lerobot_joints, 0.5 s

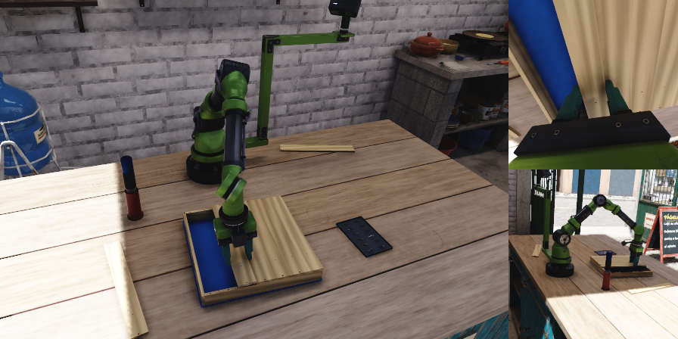R joints -3 41 -20 89 5 65 -38, 474 -70 54, 1 9 -100, 10 99 9, 44. Camera 1088 -319 751, -76 35 -55, 39 92 5
{"j1.pos": -3.0, "j2.pos": 40.7, "j3.pos": -19.9, "j4.pos": 88.5, "j5.pos": 4.9, "j6.pos": 64.5, "j7.pos": -37.6, "grip.pos": 47}

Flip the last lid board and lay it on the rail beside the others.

{"j1.pos": -3.0, "j2.pos": 40.7, "j3.pos": -19.9, "j4.pos": 88.4, "j5.pos": 4.8, "j6.pos": 64.8, "j7.pos": -37.6, "grip.pos": 62}
